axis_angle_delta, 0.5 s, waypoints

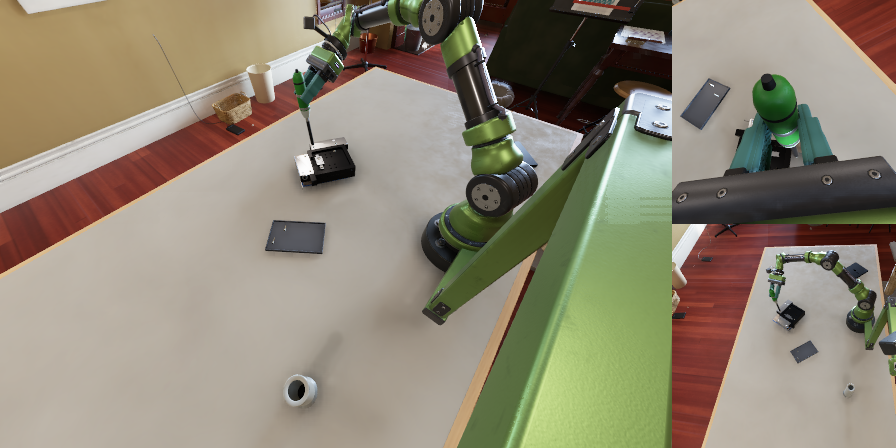R 539 -17 214, 19 75 -63, 95 -30 -7, 31. Camera 28 444 537, 38 -45 -81, -76 -65 0

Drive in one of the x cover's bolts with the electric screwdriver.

position: 0.0 -0.1 -0.4; rotation: 0.23 -0.69 -0.69 0.1; gripper: 0.0
